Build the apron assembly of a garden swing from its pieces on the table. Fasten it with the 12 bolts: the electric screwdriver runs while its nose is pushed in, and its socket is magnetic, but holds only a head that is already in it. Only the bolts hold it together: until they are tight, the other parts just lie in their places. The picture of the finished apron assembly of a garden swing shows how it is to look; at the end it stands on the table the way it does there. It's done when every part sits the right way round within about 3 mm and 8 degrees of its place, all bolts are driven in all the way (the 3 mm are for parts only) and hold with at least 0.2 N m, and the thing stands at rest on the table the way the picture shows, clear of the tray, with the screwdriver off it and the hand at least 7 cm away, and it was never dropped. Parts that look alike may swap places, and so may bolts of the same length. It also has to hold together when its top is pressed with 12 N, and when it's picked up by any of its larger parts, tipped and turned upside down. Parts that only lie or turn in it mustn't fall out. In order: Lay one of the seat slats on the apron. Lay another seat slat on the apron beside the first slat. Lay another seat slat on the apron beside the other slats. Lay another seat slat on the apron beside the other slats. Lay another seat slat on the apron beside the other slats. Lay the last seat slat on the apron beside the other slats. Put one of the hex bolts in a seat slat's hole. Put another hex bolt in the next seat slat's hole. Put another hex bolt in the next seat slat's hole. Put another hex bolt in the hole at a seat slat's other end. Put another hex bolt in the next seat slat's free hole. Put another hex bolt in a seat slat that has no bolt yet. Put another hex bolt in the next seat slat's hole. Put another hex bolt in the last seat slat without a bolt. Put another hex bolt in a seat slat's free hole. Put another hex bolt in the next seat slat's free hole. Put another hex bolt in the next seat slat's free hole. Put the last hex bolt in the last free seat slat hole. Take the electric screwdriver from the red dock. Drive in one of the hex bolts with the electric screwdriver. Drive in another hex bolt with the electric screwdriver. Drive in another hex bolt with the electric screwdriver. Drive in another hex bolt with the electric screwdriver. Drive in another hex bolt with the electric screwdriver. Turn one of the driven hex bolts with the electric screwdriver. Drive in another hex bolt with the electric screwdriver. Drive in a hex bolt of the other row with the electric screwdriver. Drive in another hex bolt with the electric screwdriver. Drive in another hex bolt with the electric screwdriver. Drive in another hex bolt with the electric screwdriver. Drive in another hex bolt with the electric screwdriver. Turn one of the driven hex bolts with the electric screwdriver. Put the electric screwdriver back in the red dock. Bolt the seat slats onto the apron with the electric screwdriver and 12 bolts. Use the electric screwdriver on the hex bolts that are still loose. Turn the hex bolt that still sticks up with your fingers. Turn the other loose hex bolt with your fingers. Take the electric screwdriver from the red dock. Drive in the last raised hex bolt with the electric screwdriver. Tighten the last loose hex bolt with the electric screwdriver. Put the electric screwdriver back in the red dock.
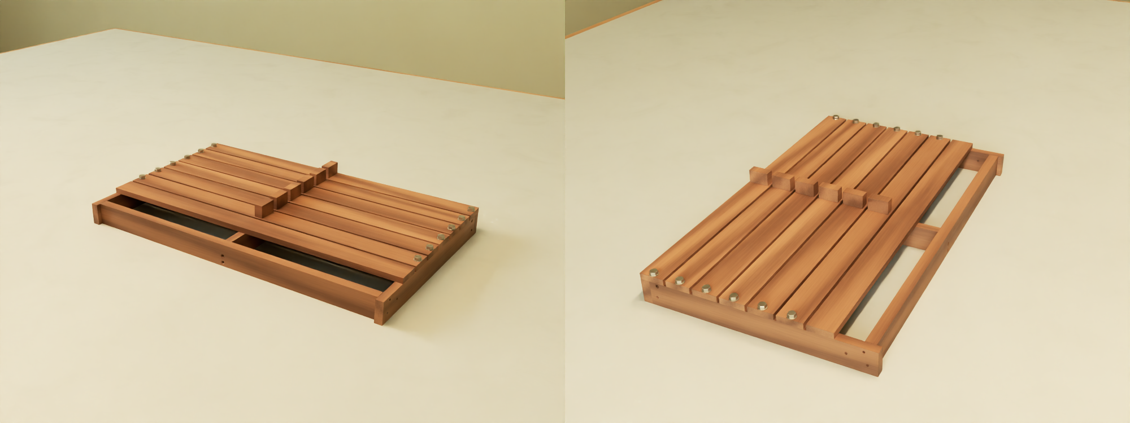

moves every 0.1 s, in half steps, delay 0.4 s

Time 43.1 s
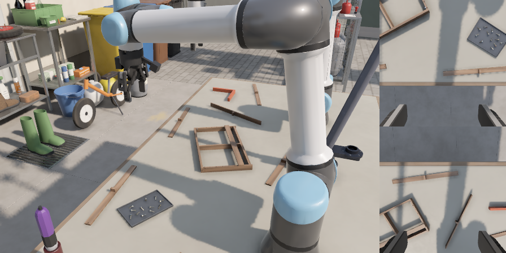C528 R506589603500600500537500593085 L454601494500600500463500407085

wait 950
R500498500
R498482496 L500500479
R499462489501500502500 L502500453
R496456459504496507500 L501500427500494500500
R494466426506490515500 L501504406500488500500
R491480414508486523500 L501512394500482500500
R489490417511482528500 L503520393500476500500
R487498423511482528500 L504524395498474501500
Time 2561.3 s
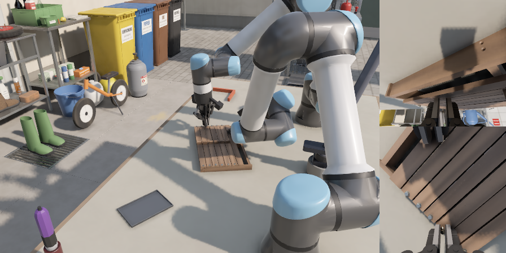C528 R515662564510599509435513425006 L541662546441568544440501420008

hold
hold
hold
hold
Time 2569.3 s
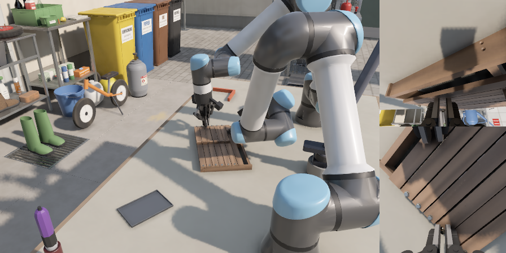C528 R515662564510599509435513425006 L541662546441568544440501420008

hold
hold
hold
hold
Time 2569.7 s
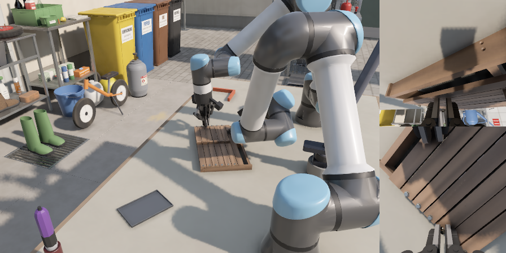C528 R515662564510599509435513425006 L541662546441568544440501420008

hold
hold
hold
hold
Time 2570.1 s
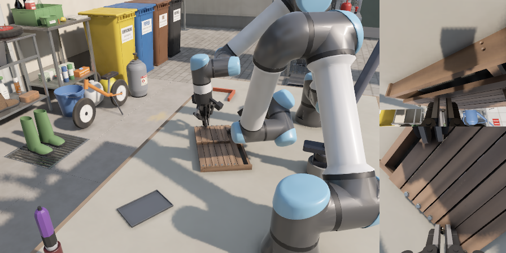C528 R515662564510599509435513425006 L541662546441568544440501420008

hold
R501502497
R501504497
hold
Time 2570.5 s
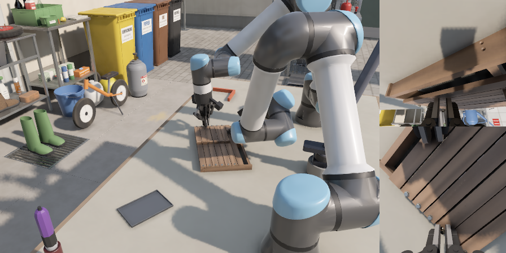C528 R515662564510599509435513425006 L541662546441568544440501420008

R502504499
hold
hold
hold
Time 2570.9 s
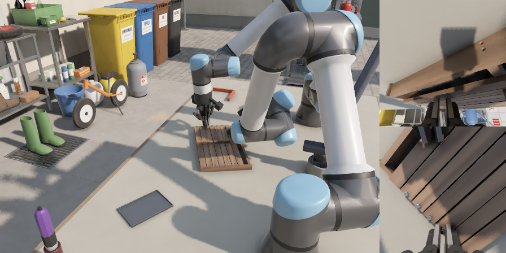C528 R515662564511599509435514425006 L541662546441568544440501420008

hold
hold
hold
hold
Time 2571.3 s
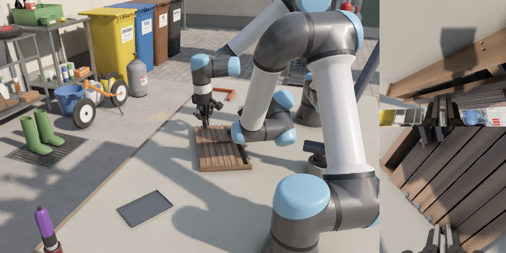C528 R515662564510599509435513425006 L541662546441568544440501420008

hold
hold
hold
hold
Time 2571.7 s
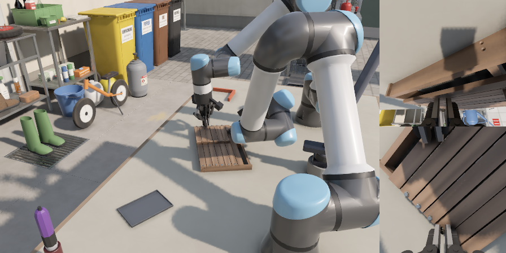C528 R515662564510599509435513425006 L541662546441568544440501420008

hold
hold
hold
hold
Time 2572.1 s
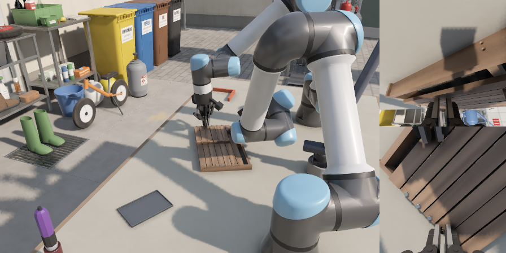C528 R515662564510599509435513425006 L541662546441568544440501420008

hold
hold
hold
hold
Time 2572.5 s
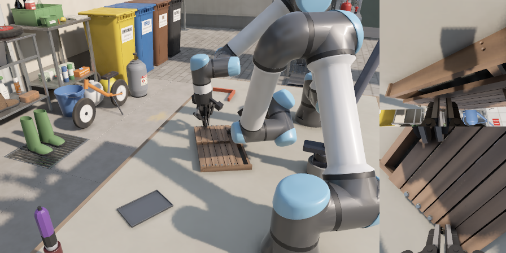C528 R515662564510599509435513425006 L541662546441568544440501420008

hold
hold
hold
hold
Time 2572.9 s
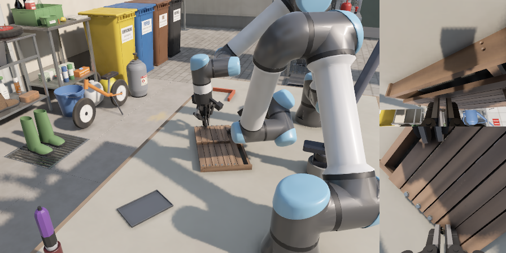C528 R515662564510599509435513425006 L541662546441568544440501420008

hold
hold
hold
hold
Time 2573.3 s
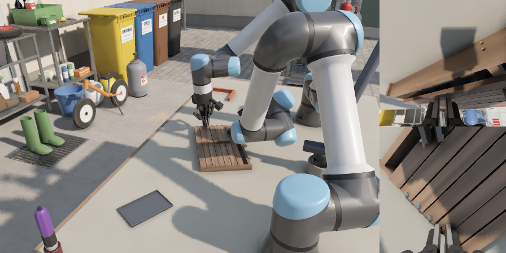C528 R515662564510599509435513425006 L541662546441568544440501420008

hold
hold
hold
hold
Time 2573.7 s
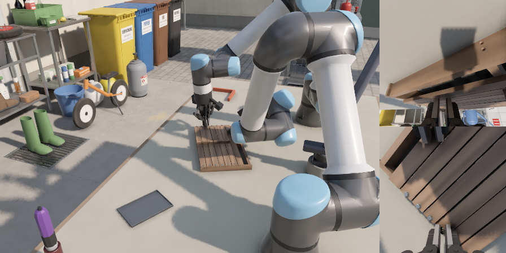C528 R515662564510599509435513425006 L541662546441568544440501420008

hold
hold
hold
hold
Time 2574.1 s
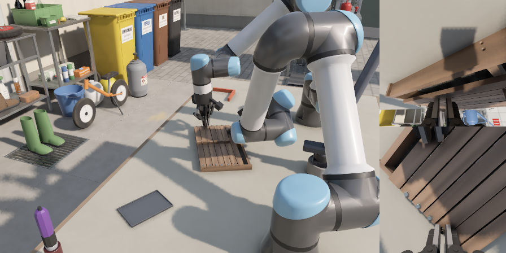C528 R515662564510599509435513425006 L541662546441568544440501420008

hold
hold
hold
hold
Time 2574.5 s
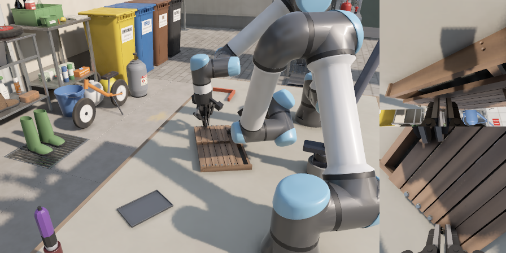C528 R515662564510599509435513425006 L541662546441568544440501420008

hold
hold
hold
hold
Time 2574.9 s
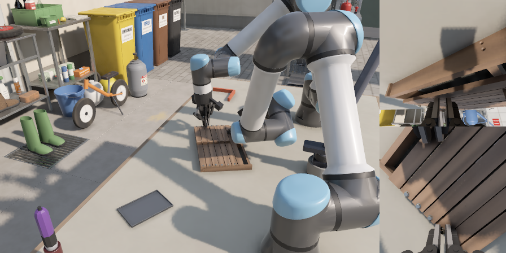C528 R515662564510599509435513425006 L541662546441568544440501420008

hold
hold
hold
hold
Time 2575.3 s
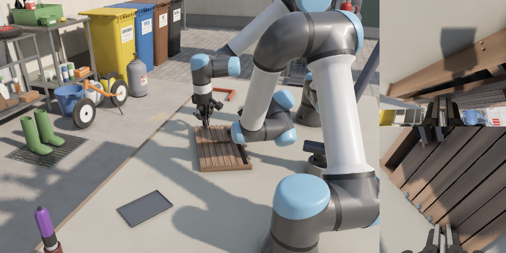C528 R515662564510599509435513425006 L541662546441568544440501420008

hold
hold
hold
hold
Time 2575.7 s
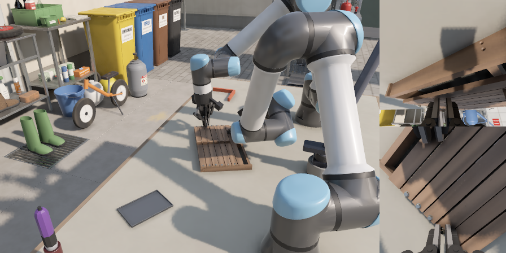C528 R515662564510599509435513425006 L541662546441568544440501420008

hold
hold
hold
hold
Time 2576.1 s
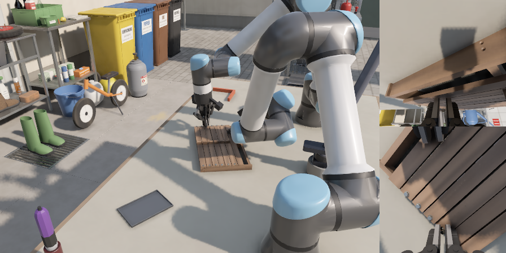C528 R515662564510599509435513425006 L541662546441568544440501420008

hold
hold
hold
hold
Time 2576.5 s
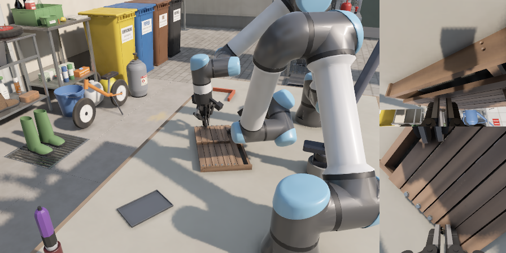C528 R515662564510599509435513425006 L541662546441568544440501420008

hold
hold
hold
hold
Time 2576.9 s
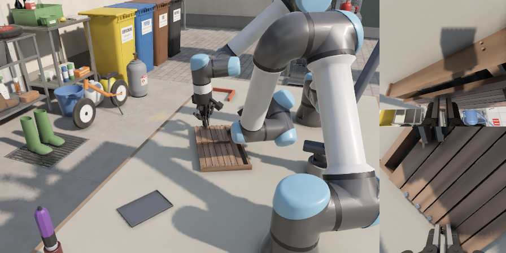C528 R515662564510599509435513425006 L541662546441568544440501420008

hold
hold
hold
hold
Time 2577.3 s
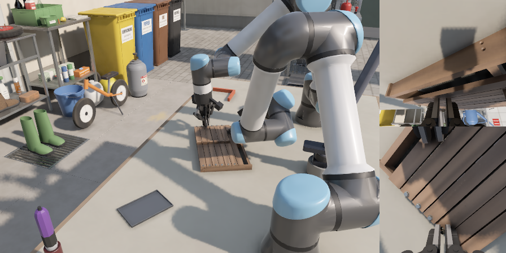C528 R515662564510599509435513425006 L541662546441568544440501420008

hold
hold
hold
hold
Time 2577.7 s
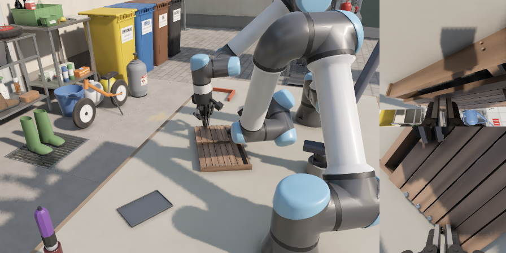C528 R515662564510599509435513425006 L541662546441568544440501420008

R502506499500504500500
R502506499501516502500
R500506500502528504500
R500508500504534503500
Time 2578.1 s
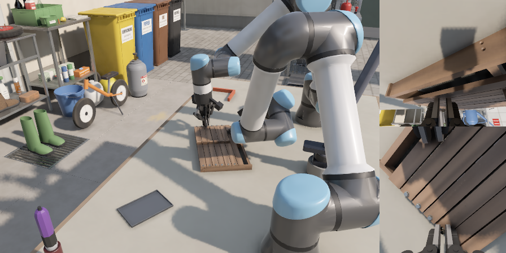C528 R515662564510599509435513425006 L541662546441568544440501420008

R500508500504536503500
R500508500502536504500
R500508500502534504500
R500508500504534503500
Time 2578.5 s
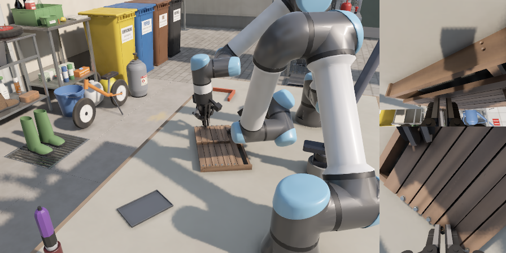C528 R515662564510599509423513438006 L541662546441568544440501420008

R500508500504536503500
R500508500502536504500
R500508500502534504500
R500508500504534503500
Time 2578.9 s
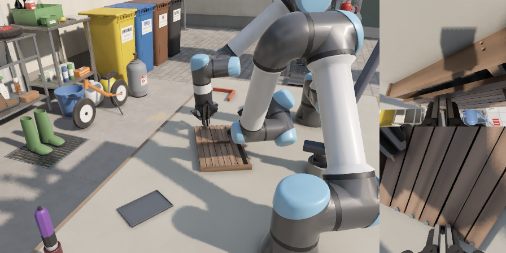C528 R515662564510599509409513460006 L541662546441568544440501420008

R499508498504536503500
R499508498502536504500
R500508500502536504500
R502508499503534505500
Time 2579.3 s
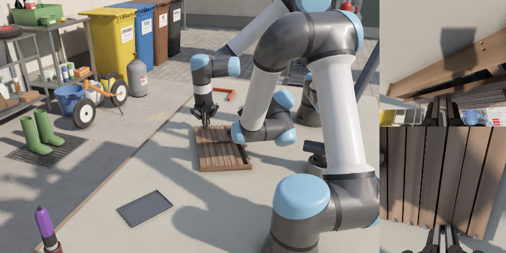C528 R515662564510599509402512485006 L541662546441568544440501420008

R501508497502532504500
R499508498501520502500
hold
hold
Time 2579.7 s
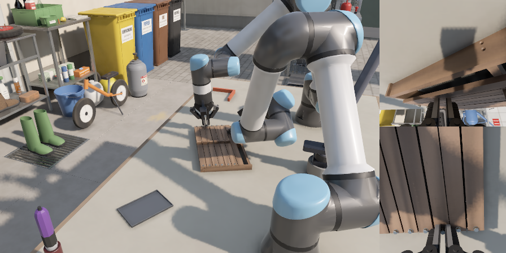C528 R515662564510599509401509511006 L541662546441568544440501420008

hold
hold
hold
hold
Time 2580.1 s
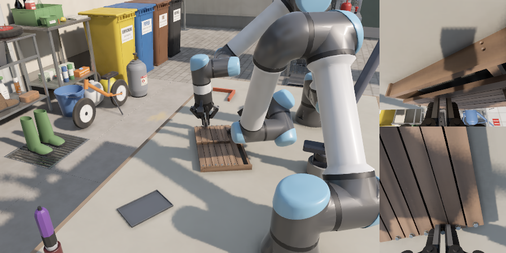C528 R515662564510599509402509520006 L541662546441568544440501420008

hold
hold
hold
hold
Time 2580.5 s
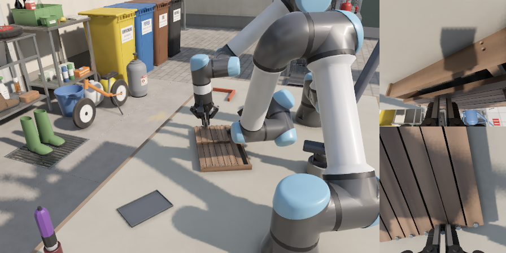C528 R515662564510599509402509520006 L541662546441568544440501420008

hold
hold
hold
hold
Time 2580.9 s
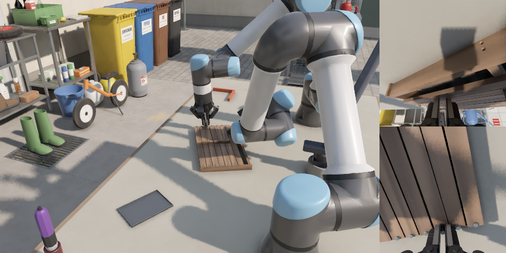C528 R515662564510599509402509520006 L541662546441568544440501420008

hold
hold
hold
hold
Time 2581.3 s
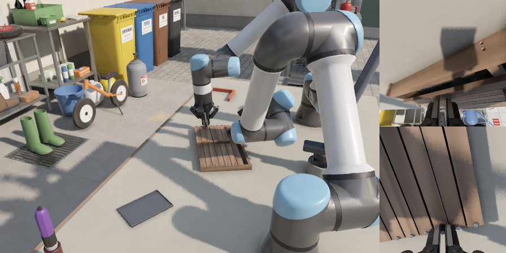C528 R515662564510599509402508520006 L541662546441568544440501420008

R499508498498502501500
R499508498501514502500
R499508498502528504500
R499508498502534504500
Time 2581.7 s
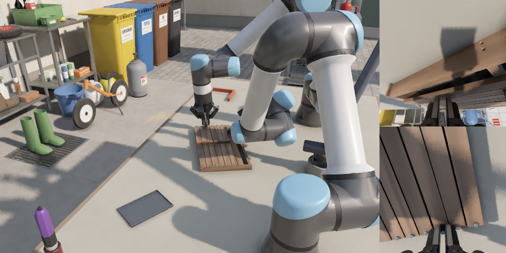C528 R515662564510599509402509520006 L541662546441568544440501420008

R499508498502534504500
R499508498503534505500
R499508498503534505500
R499508498502536504500
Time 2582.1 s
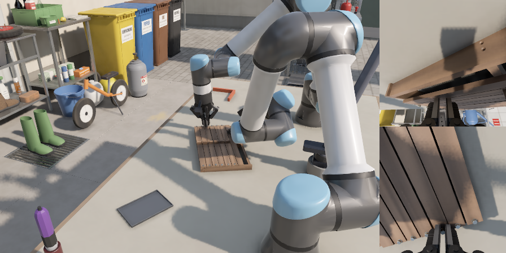C528 R515662564511599509407507536006 L541662546441568544440501420008

R499508498502536504500
R499508498503536505500
R499508498503534505500
R499508498502534504500
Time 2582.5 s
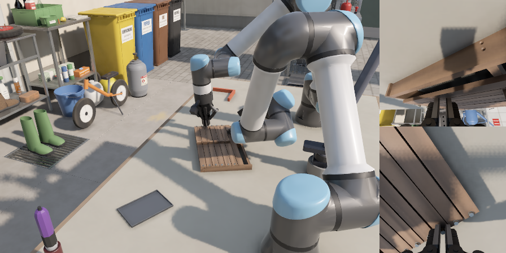C528 R515662564511599510419503558006 L541662546441568544440501420008

R499508498500536504500
R499508498501536506500
R499508498503536505500
R499508498502534504500
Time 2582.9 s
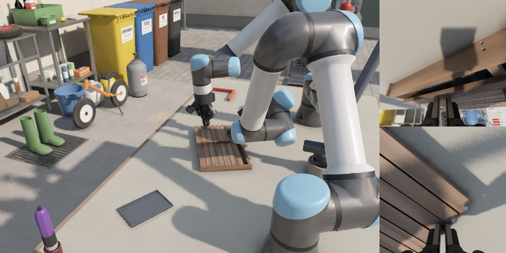C528 R515662564511599510436499577006 L541662546441568544440501420008

R499508498502534504500
R499508498501522502500
hold
R499508498498502501500
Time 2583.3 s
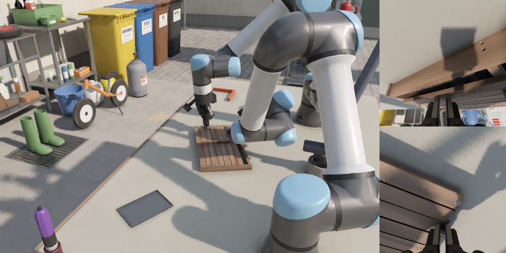C528 R515662564510599509458496591006 L541662546441568544440501420008

hold
hold
hold
hold
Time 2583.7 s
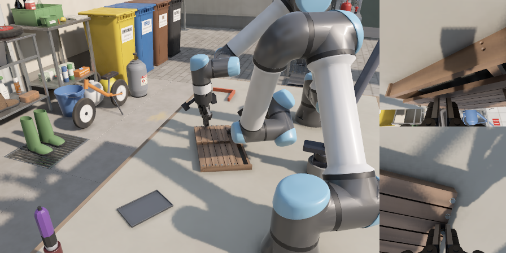C528 R515662564511599509467495594006 L541662546441568544440501420008

hold
hold
hold
hold
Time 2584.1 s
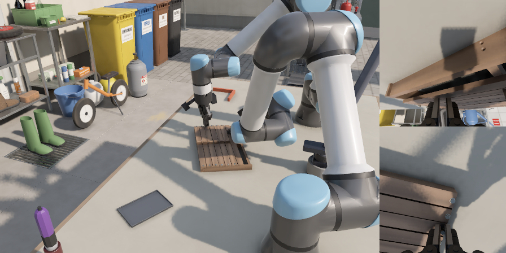C528 R515662564511599509467495594006 L541662546441568544440501420008

hold
hold
hold
hold
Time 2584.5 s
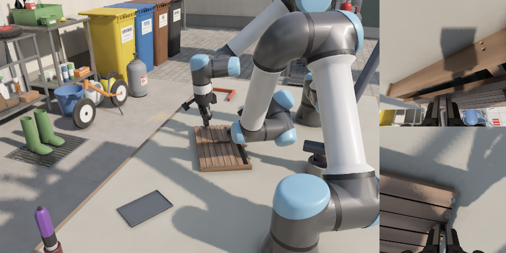C528 R515662564511599509467495594006 L541662546441568544440501420008

hold
hold
hold
hold
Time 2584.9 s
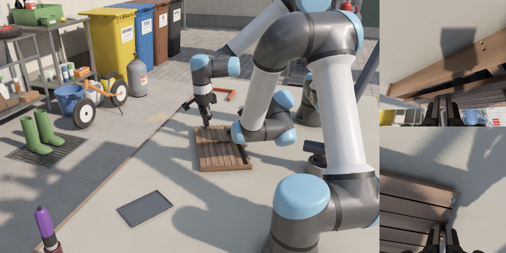C528 R515662564511599509467495594006 L541662546441568544440501420008

R499508498501510502500
R499508498502524504500
R499508498503532505500
R500508500503534505500
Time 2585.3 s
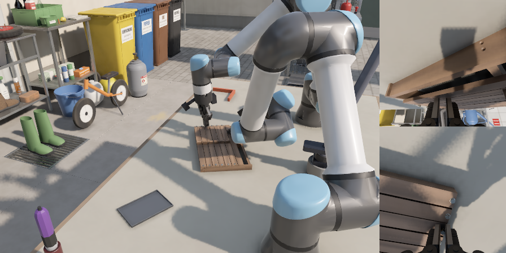C528 R515662564511599509467495594006 L541662546441568544440501420008

R500508500502534504500
R500508500502534504500
R499508498503536505500
R500508500503536505500
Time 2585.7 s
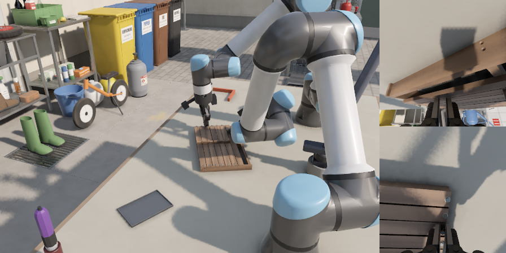C528 R516662564510599510488491599006 L541662546441568544440501420008

R500508500502536504500
R500508500502534504500
R500508500504534503500
R500508500505536504500
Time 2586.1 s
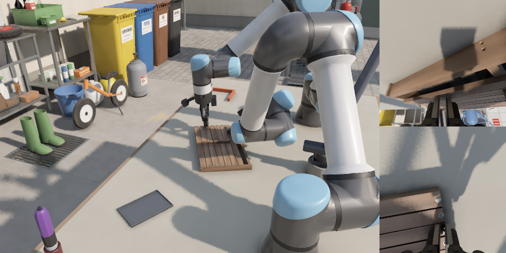C528 R516662564510599510514489598006 L541662546441568544440501420008

R500508500503536505500
R500508500502536504500
R500508500502534504500
R500508500504534503500
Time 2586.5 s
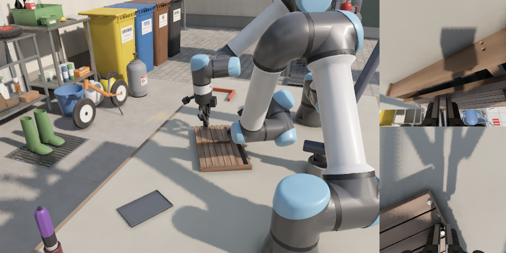C528 R515662564510599510539487591006 L541662546441568544440501420008

R500508500504526503500
R500508500501512502500
hold
hold
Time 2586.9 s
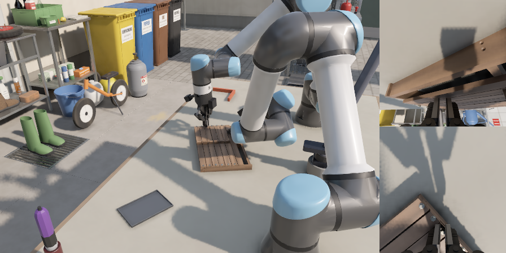C528 R515662564510599510561486578006 L541662546441568544440501420008

hold
hold
hold
hold
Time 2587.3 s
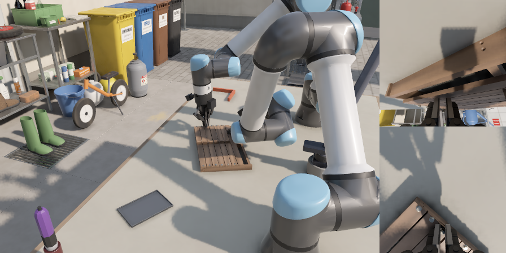C528 R515662564510599510565486575006 L541662546441568544440501420008

hold
hold
hold
hold
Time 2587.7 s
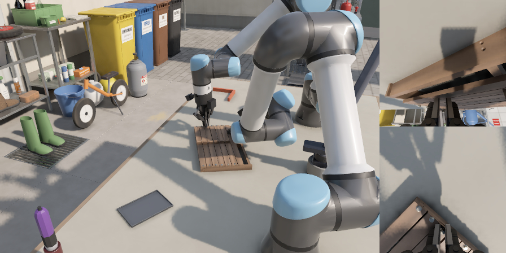C528 R515662564510599510565486575006 L541662546441568544440501420008

hold
hold
hold
hold
